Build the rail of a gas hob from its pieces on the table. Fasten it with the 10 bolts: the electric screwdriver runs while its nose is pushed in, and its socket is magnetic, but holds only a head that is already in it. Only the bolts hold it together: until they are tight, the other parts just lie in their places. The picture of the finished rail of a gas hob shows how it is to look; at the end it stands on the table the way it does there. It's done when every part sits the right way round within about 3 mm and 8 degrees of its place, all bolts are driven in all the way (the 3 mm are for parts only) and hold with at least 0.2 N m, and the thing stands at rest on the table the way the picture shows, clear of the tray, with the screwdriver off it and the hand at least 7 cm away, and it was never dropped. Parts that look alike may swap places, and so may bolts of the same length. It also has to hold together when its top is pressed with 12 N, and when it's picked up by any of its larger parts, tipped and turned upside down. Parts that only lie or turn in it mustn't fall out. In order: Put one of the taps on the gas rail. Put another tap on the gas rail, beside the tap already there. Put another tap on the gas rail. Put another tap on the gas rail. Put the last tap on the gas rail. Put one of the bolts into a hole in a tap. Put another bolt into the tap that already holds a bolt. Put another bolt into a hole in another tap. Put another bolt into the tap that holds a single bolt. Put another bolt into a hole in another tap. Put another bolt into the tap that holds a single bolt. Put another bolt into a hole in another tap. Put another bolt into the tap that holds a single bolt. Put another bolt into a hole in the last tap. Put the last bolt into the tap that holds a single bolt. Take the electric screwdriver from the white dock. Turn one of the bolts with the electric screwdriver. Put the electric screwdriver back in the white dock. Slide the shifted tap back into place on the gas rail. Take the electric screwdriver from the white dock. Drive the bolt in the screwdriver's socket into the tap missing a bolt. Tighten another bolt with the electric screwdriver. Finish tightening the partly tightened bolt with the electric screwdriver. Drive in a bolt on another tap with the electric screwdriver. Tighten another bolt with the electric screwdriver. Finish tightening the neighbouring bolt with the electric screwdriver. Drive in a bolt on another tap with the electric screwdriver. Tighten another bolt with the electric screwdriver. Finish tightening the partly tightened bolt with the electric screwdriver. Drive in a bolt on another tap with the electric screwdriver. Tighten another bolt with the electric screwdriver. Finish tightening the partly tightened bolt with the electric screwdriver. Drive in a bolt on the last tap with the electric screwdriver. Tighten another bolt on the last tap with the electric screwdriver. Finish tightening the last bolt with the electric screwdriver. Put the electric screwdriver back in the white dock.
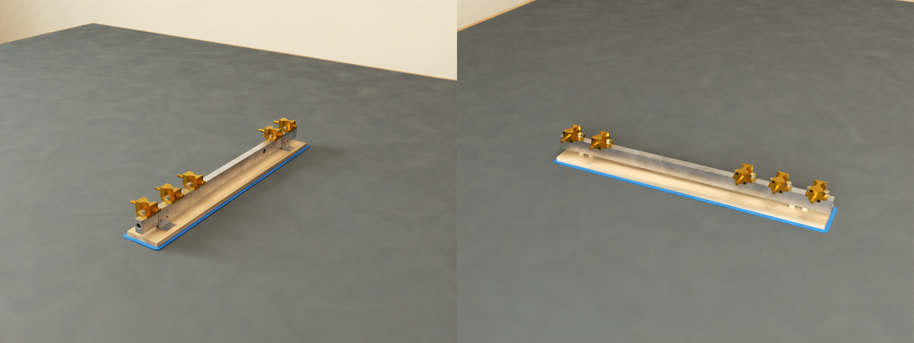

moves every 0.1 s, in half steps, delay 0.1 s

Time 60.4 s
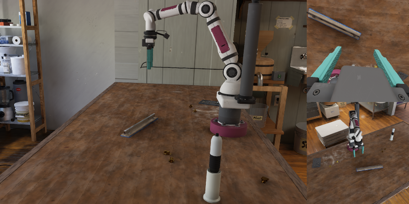C515 R498551613500600500509500600080

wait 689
R501498501500500500470
R511490506500502500500
R526486514500504500500
R548500528500510500500
R567520540500514500500
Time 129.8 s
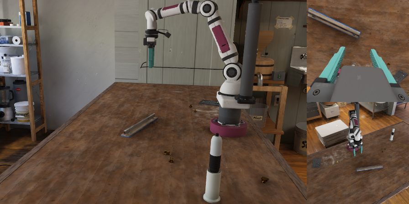C515 R501549614500600500510500600054

R577538544500518500500
R580550542500520497500
R578556540500520497500
R577560542501518499500
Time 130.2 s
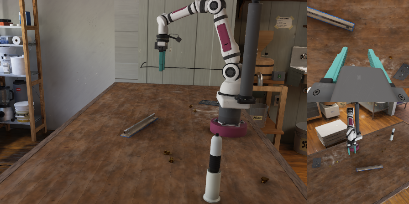C515 R516556623499600499522501598050

R575562543501518499500
R575562543500520497500
R577562542500520497500
R577562542503518497500
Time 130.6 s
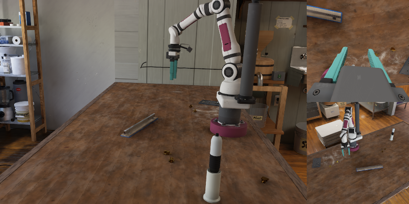C515 R532569631499600499535501594050

R573564540503516497500
R570566540501516499500
R568568539501516499500
R567570537503516497500
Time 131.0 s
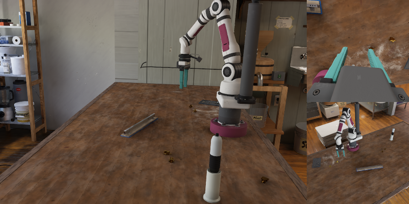C515 R547582640499600499546501589050

R563566533503514497500
R555560529501512499500
R546554525501508499500
R534548519501506499500
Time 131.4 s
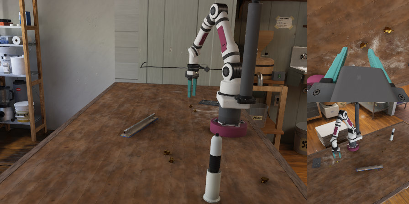C515 R560596647500600499555501583050

R521538512
R511528508
R504514504
R501504501
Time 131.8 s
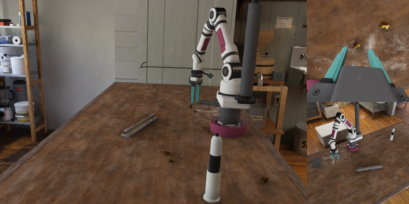C515 R565604649500600499557501582050

hold
hold
hold
hold
hold
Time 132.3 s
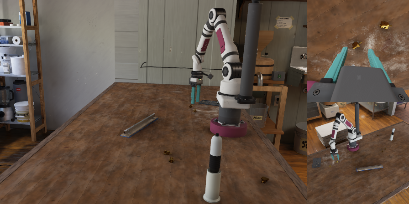C515 R565605650500600500557500582050

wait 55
R500502500500490500494
R500506500500468500500
R501510499500450500500
R500512497500442500500
R500514497500440500500
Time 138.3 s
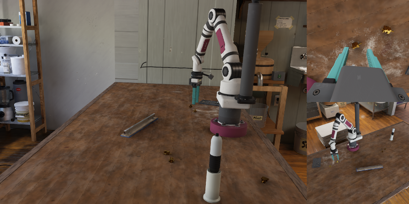C515 R565606650500600500540500592044

R501518499500440500500
R501520499500450500500
R500520497500470500500
R499516499503488500500
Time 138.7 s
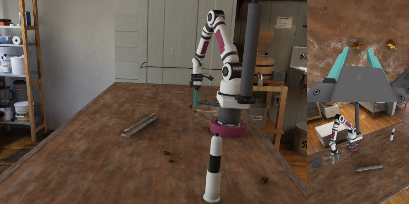C515 R565610649500600499499501600044

hold
R500502500500500500500
hold
hold
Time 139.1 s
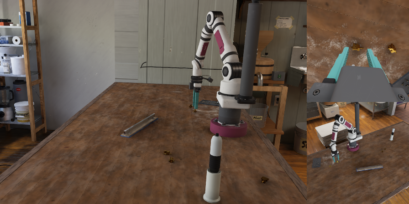C515 R565612649500600500494500600044

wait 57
R500502500
R499508499499500507500
R500516500499500516500
R500518500500500517500
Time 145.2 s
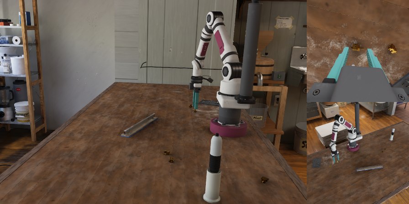C515 R565613648498600499494501600044

R499516499500500514500
R499512499499500513500
R499510501500500511500
R499508501500500508500
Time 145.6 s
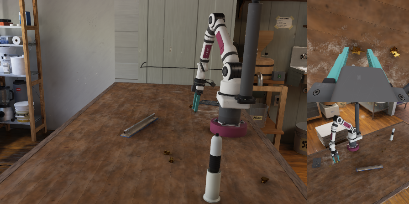C515 R564616648487599499494500600044

R500506500500500506500
hold
hold
hold
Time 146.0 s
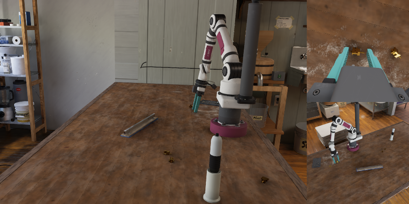C515 R564617649482598499494500600044

R500500500500500500460
R500500500500500500460
R500500500500500500460
R500500500500500500461
hold
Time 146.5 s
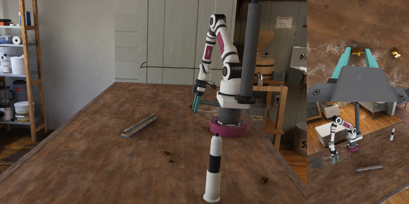C515 R564617649482598499494500600034

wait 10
R500498500500502500500
R496490496500508497500
R491482492500516492500
R490482490498524487500
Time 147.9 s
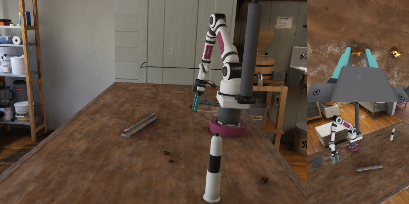C515 R564616648484599500498500600034

R489486489497530486500
R489490489498536484500
R487494487497540483500
R486494483493546479500
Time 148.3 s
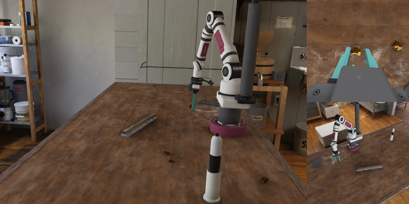C515 R562613646496600501520500598034

R486494480490554476500
R483494478487560476500
R480496475483564475500
R478496473479566476500
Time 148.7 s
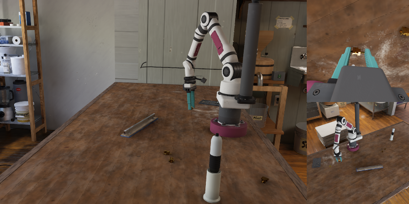C515 R558612642512599492557500582034

R477496472477568478500
R476498471474568483500
R476500471472566486500
R474500472470566490500
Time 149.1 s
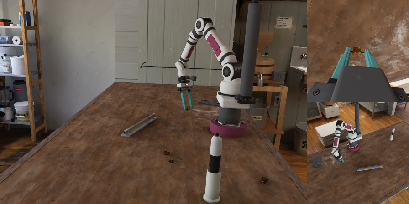C515 R554611636517593467589500546034

R471498472469566492500
R467498474467566496500
R464498474469566500500
R464500476470566505500
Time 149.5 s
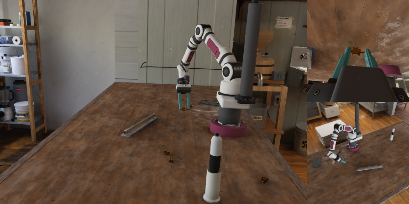C515 R547611630500582442600499500034

R463500478469568509500
R462500479469568512500
R462500479472566514500
R460502481473568519500
